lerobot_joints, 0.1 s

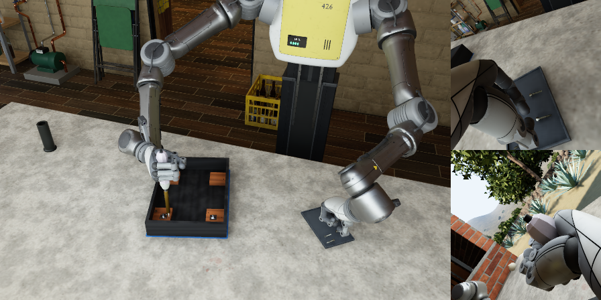R joints 48 52 -77 65 29 51 131, 726 -217 226, -14 99 5, 99 13 4, 0, tips 23 66 114, 22 45 69, 6 43 69, -11 40 64. L joints 51 26 -39 58 86 -102 -102, 636 195 29, -4 3 -100, 71 70 0, 0, tips 18 -40 122, 19 -62 124, 7 -47 80, -11 -43 71. Torso joints 755. Base. Camera 1455 126 863, -77 -25 -59, -32 95 0
{"right_j1.pos": 47.9, "right_j2.pos": 52.1, "right_j3.pos": -76.8, "right_j4.pos": 64.8, "right_j5.pos": 29.0, "right_j6.pos": 50.7, "right_j7.pos": 131.0, "right_grip.pos": 0, "right_thumb_x.pos": 22.9, "right_thumb_y.pos": 65.6, "right_thumb_z.pos": 114.1, "right_index_x.pos": 22.1, "right_index_y.pos": 44.5, "right_index_z.pos": 69.3, "right_middle_x.pos": 6.1, "right_middle_y.pos": 43.5, "right_middle_z.pos": 69.0, "right_ring_x.pos": -10.8, "right_ring_y.pos": 40.2, "right_ring_z.pos": 64.1, "left_j1.pos": 51.3, "left_j2.pos": 26.2, "left_j3.pos": -39.2, "left_j4.pos": 58.5, "left_j5.pos": 85.7, "left_j6.pos": -102.3, "left_j7.pos": -102.4, "left_grip.pos": 0, "left_thumb_x.pos": 17.9, "left_thumb_y.pos": -39.8, "left_thumb_z.pos": 122.3, "left_index_x.pos": 19.1, "left_index_y.pos": -62.0, "left_index_z.pos": 123.7, "left_middle_x.pos": 7.2, "left_middle_y.pos": -47.4, "left_middle_z.pos": 79.8, "left_ring_x.pos": -10.7, "left_ring_y.pos": -43.3, "left_ring_z.pos": 71.4, "t1.pos": 754.9, "forward.pos": 0.0, "left.pos": 0.0, "turn_left.pos": 0.0}

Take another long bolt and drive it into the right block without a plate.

{"right_j1.pos": 48.0, "right_j2.pos": 52.0, "right_j3.pos": -76.9, "right_j4.pos": 64.8, "right_j5.pos": 28.9, "right_j6.pos": 50.6, "right_j7.pos": 131.0, "right_grip.pos": 0, "right_thumb_x.pos": 23.8, "right_thumb_y.pos": 69.0, "right_thumb_z.pos": 112.0, "right_index_x.pos": 23.1, "right_index_y.pos": 50.6, "right_index_z.pos": 62.3, "right_middle_x.pos": 6.3, "right_middle_y.pos": 46.7, "right_middle_z.pos": 65.3, "right_ring_x.pos": -11.0, "right_ring_y.pos": 46.9, "right_ring_z.pos": 57.7, "left_j1.pos": 51.2, "left_j2.pos": 26.3, "left_j3.pos": -39.2, "left_j4.pos": 58.7, "left_j5.pos": 85.6, "left_j6.pos": -102.1, "left_j7.pos": -102.2, "left_grip.pos": 0, "left_thumb_x.pos": 18.2, "left_thumb_y.pos": -40.0, "left_thumb_z.pos": 122.1, "left_index_x.pos": 19.2, "left_index_y.pos": -61.4, "left_index_z.pos": 123.5, "left_middle_x.pos": 7.1, "left_middle_y.pos": -47.4, "left_middle_z.pos": 79.9, "left_ring_x.pos": -10.7, "left_ring_y.pos": -43.3, "left_ring_z.pos": 71.6, "t1.pos": 754.9, "forward.pos": 0.0, "left.pos": 0.0, "turn_left.pos": 0.0}
